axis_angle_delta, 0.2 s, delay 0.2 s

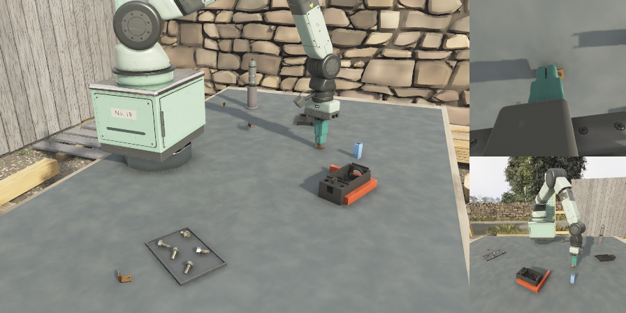R 425 250 31, 4 -1 -100, 90 -42 4, 0. Camera 638 -919 476, -36 84 -40, 92 39 -1

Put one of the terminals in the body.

position: 1.5 -3.2 3.5; rotation: -0.03 0.06 1.00 11.9; gripper: 0.0
